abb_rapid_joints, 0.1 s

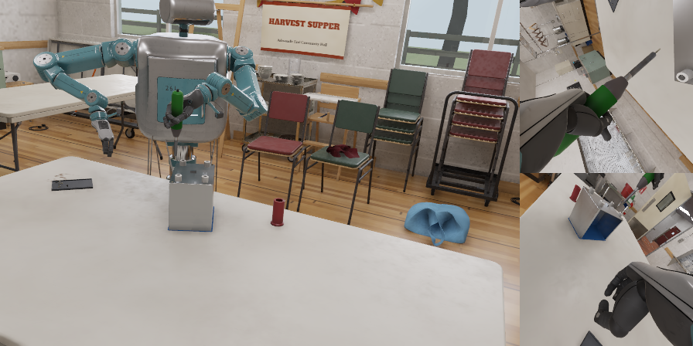R joints 31 79 -65 138 25 -48 52, 334 -264 888, -1 -2 -100, 91 41 -2, 3, tips 18 34 106, 18 60 108, 6 44 74. L joints 63 11 -37 75 57 -50 -95, 691 20 1116, 91 -14 -40, 19 98 8, 0, tips 18 -62 117, 22 -68 124, 5 -38 120. Torso joints 351. Base. Camera 2086 132 1459, -94 10 -33, 9 99 7
T_ROB_R: MoveAbsJ [31.3,79.5,-64.5,137.6,24.6,-47.8,51.9], vmax, fine, tool0;
T_ROB_R: g_MoveTo 2.8;
T_ROB_R: Set_thumb [17.9,34.2,106.3];
T_ROB_R: Set_index [18.4,60.3,108.0];
T_ROB_R: Set_middle [6.5,43.7,74.3];
T_ROB_L: MoveAbsJ [62.8,10.9,-36.6,75.0,56.5,-50.0,-94.6], vmax, fine, tool0;
T_ROB_L: g_MoveTo 0.0;
T_ROB_L: Set_thumb [18.4,-62.5,116.8];
T_ROB_L: Set_index [21.6,-67.6,123.8];
T_ROB_L: Set_middle [5.0,-38.1,119.7];
Set_torso [350.6];
Set_base [0.0,0.0,0.0];

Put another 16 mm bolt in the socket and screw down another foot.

T_ROB_R: MoveAbsJ [27.1,80.1,-64.0,137.0,16.0,-49.8,64.2], vmax, fine, tool0;
T_ROB_R: g_MoveTo 2.9;
T_ROB_R: Set_thumb [17.9,33.4,106.3];
T_ROB_R: Set_index [18.5,60.2,107.9];
T_ROB_R: Set_middle [6.5,43.7,74.1];
T_ROB_L: MoveAbsJ [62.1,11.9,-36.5,72.6,60.3,-43.5,-106.3], vmax, fine, tool0;
T_ROB_L: Set_thumb [23.2,-78.5,106.7];
T_ROB_L: Set_index [20.0,-51.2,117.9];
T_ROB_L: Set_middle [5.0,-33.7,117.2];
